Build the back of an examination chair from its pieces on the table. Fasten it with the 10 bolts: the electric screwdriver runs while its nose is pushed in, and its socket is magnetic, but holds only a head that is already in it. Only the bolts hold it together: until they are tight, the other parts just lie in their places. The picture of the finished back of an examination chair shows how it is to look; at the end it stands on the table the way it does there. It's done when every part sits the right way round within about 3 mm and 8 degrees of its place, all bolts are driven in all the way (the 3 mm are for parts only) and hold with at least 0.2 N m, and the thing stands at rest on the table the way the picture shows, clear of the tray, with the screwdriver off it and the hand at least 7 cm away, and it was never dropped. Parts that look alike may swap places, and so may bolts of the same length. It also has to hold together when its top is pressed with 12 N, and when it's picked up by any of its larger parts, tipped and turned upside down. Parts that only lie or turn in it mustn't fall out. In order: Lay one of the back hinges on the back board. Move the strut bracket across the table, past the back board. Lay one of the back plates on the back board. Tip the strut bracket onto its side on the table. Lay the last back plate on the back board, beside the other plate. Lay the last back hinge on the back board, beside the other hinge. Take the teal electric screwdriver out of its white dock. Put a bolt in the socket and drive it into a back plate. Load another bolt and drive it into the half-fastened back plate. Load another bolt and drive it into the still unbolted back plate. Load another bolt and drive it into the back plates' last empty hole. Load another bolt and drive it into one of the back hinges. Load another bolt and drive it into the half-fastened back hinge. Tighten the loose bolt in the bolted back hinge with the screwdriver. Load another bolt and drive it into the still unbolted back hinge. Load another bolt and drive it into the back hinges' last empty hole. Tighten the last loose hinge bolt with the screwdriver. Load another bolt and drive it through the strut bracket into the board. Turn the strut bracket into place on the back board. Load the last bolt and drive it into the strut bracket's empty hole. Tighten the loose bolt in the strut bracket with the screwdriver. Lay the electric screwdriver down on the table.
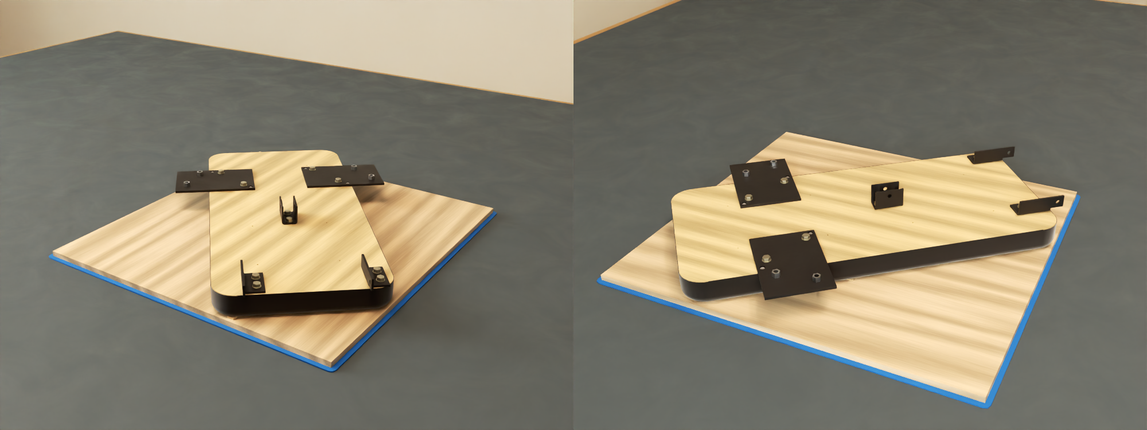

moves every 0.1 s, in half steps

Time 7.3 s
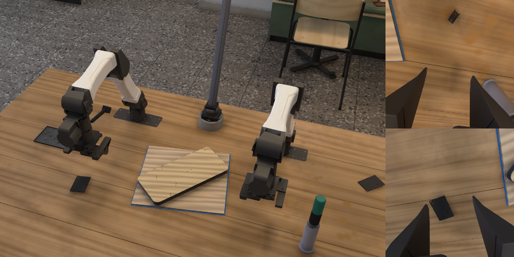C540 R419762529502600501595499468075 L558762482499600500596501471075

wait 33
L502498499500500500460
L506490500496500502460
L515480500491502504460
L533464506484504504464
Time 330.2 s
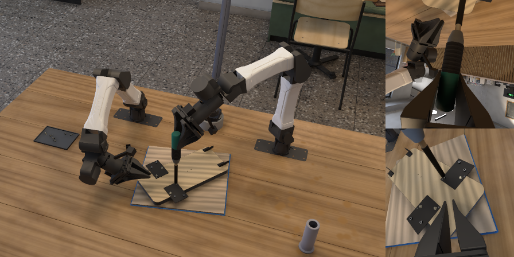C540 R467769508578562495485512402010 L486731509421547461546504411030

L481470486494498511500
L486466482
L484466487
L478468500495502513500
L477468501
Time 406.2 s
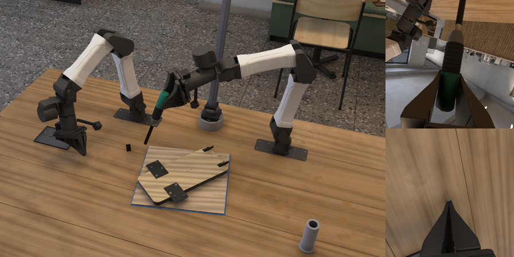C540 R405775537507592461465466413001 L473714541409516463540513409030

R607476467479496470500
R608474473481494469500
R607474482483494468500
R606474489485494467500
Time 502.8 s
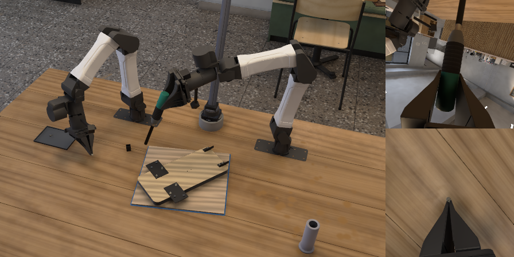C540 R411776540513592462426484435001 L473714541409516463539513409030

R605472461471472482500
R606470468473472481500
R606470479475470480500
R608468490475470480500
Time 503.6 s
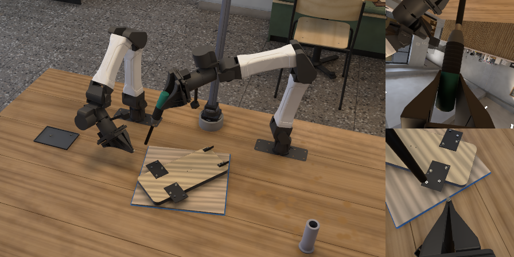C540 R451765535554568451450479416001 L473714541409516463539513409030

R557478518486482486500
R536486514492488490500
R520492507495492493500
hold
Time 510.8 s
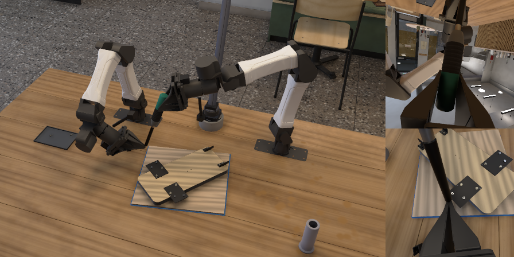C540 R460764538573568494500490400001 L473716541401517501498494400030

R523458497505490481500 L507564497499512477500
R513478499504496488500 L501516497498506494500
R508488499501498493500 L495488498497502503500
R508488499500498496500 L495486498497502503500
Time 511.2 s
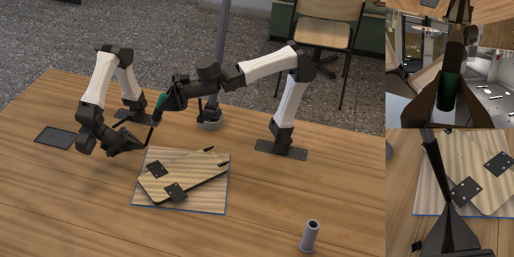C540 R460764537573569497504491400001 L473715541401516504495491401030

R508488499
L496486500498502505500
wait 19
R506490498500500496514 L493478499497502508500
R501496497501498497509 L491458499495502513500
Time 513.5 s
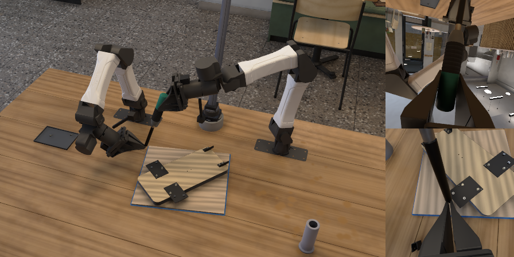C540 R460764537572569497504491400014 L473715541401517504495491401030

R497504499502498499500 L494440500493502520500
R491508499503498501500 L503422501492502523500
R487512501503500501500 L507408506
R483516500 L509400507491502525500
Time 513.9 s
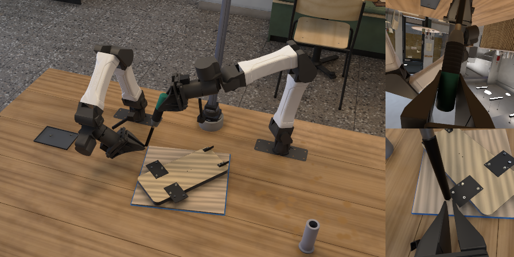C540 R459765537572569497504491400010 L473715542402517504494491401030

R482514499 L510398503
L508404503492502527500
R493506499
hold
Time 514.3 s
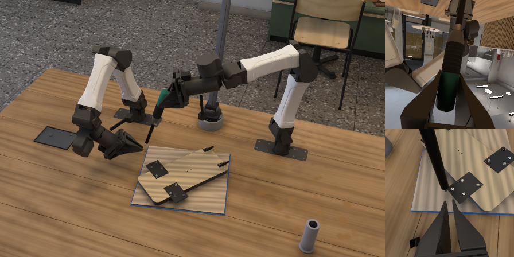C540 R457766537572569497504492400010 L474712542401516504494491401030

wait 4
R496506500
hold
hold
R497506499499496503500 L505430507493500520500
R503506497495492504500 L507444508496500517500
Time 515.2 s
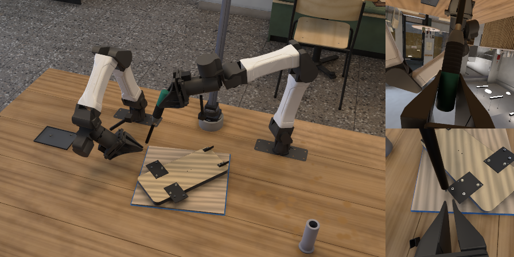C540 R457766537572569497505491400010 L474712542401516504495491401030

R514508497487482505500 L523452514499498513500
R529510497477468507500 L540454525502496510500
R548514500465450510500 L564466535506492504500
R558516500457438511500 L579480541508490499500
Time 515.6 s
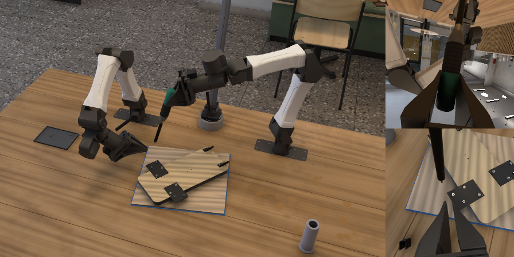C540 R463767538570571501524478405010 L481713546402521501497495400030

R566520503453430511500 L590494541509490494500
R571520505450426510500 L590500537508490493500
R572520507447424507500 L589502528508488493500
R572518507448424504500 L587504523506488493500
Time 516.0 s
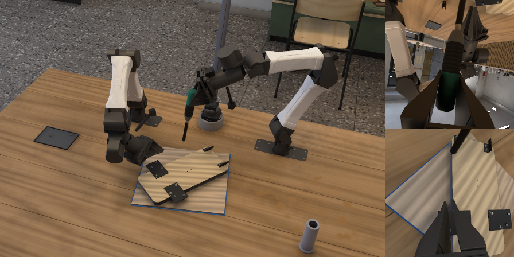C540 R478769539564576509565453440010 L500720553407536497504502400030

R573518509450426503500 L573500514504490498500
R575518510449424501500 L551496507502494504500
R575516510450424499500 L523488504500496511500
R575514508451426496500 L499480503498498516500
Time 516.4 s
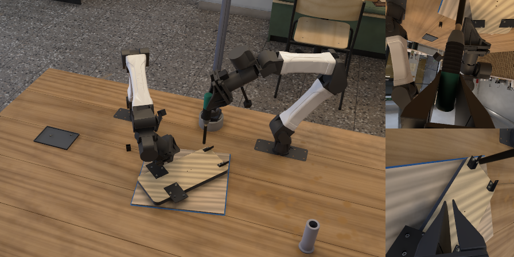C540 R493772542558580514581441497010 L512726555410544493509503400030

R569512506455434497500 L489480500499498518500
R561510506462446496500 L487480499
R543506504475462497500 L487476501
R524504501484478498500
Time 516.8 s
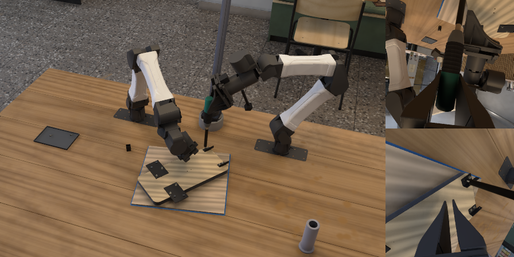C540 R504773545556582515572443540010 L512729556411545493509503400030

R511504495491490499500 L485462500
R506504493
R501502493496498502500
R501502493
hold
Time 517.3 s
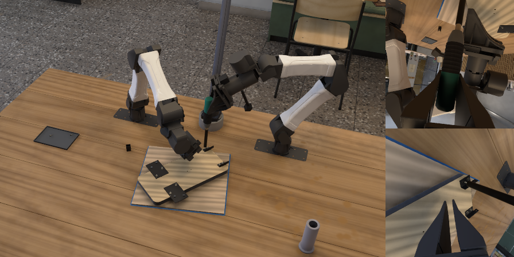C540 R505773545556582516570444544010 L512730556411544493509503400030

hold
hold
hold
hold
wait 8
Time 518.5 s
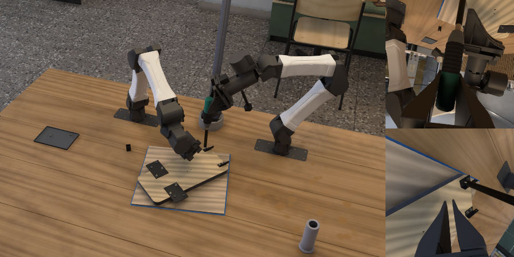C540 R505773545556582516570444544010 L512730556411544493509503400030

hold
hold
hold
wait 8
L484464498499500518500
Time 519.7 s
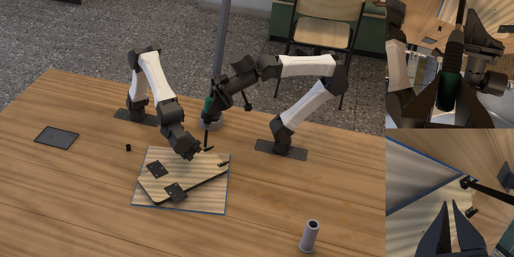C540 R505773545556582515570444544010 L512730556411544493509503400030

L482470499499500513500
L478472500498500512500
L477474496
L480470493499498513500
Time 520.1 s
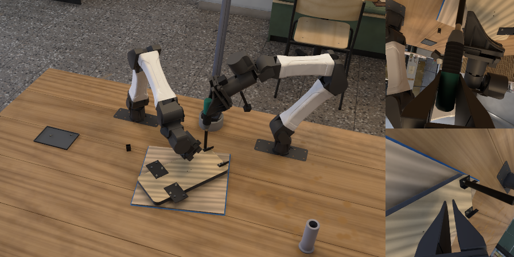C540 R505773545556582515570444544010 L511731556412546493509503400030

L484466492499496513500
L482466499499500513500
L482466509499504513500
L484464509
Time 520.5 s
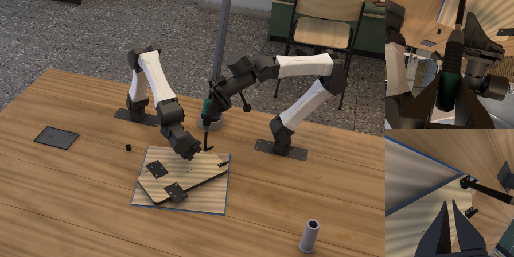C540 R505773545556582515570444544010 L511732556412547493509503400030

hold
L484464498500500515500
L485464489500498515500
L485464489500496515500
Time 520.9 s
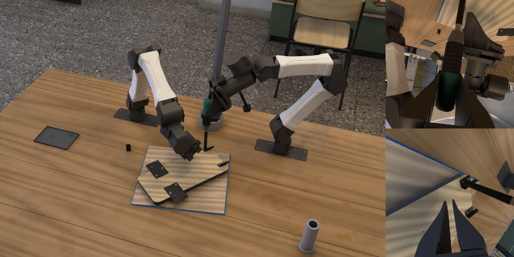C540 R505773545556582515570444544010 L511732555412547492510503401030

L484464492
L482466503499502513500
L481466512499506513500
L482464509
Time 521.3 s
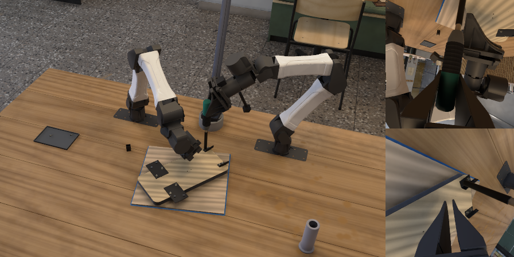C540 R505773545556582515570444544010 L511732556412548493509503400030

L483464507
L484464498500500515500
L485466489499496513500
L484466487
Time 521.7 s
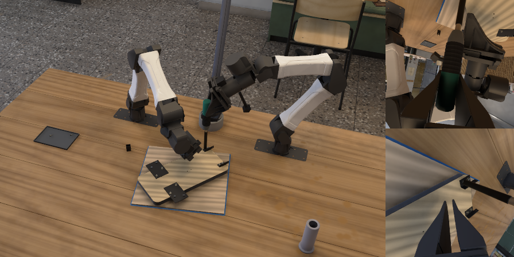C540 R505773545556582515570444544010 L511732555412548492510503401030

L484466492
L482466499499500513500
L483466505499502513500
L483466505
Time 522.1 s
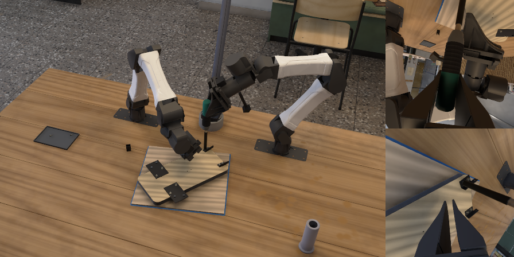C540 R505773545556582515570444545010 L511732555412548493510503401030

hold
L484466502499502513500
hold
hold
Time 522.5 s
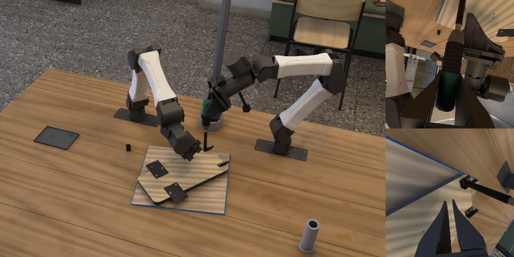C540 R505773545556582515570444545010 L511732556412548493509503400030

hold
hold
hold
hold
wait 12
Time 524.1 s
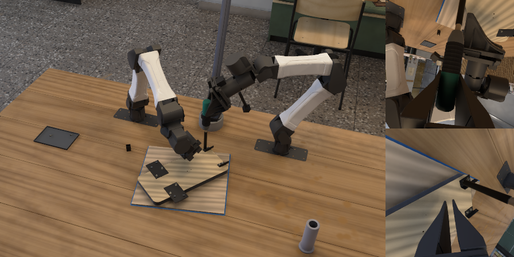C540 R505773545556582515570444545010 L511732556412548493509503400030

hold
L485460500499500518500
L487454499499500520500
L486452497498500520500
L487452499
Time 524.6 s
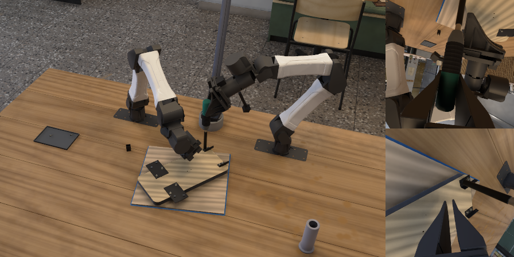C540 R505773545556582515570444545010 L511732556412547493510503401030

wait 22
L487456499
L482462499498500516500
L481468495499498513500
L480468489
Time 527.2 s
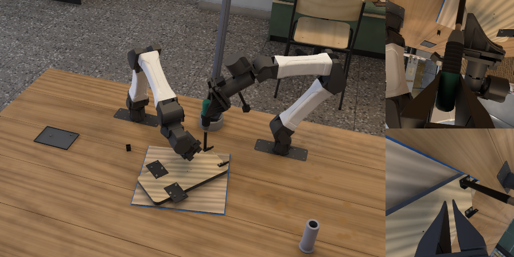C540 R505773545556582515570444545010 L510732555413548493510503401030

L482464492
L480464504497502514500
L480464508497504514500
L479466506
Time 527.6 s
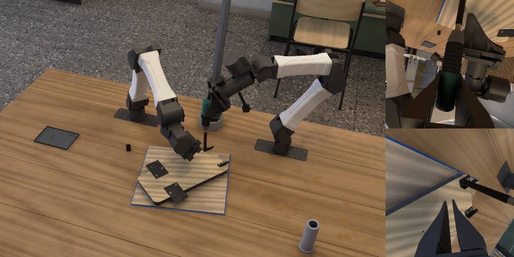C540 R505773545556582515570444545010 L510733556413548493509503400030

L480466499
L481468490500498515500
L481468486499496513500
hold
L481468495
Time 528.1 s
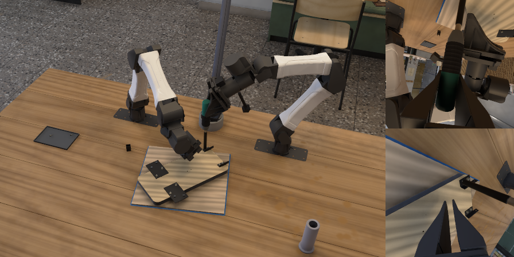C540 R505773545556582515570444545010 L510733555413548493510503401030

L480468504497502514500
L480470508497504514500
hold
L480470499499500513500
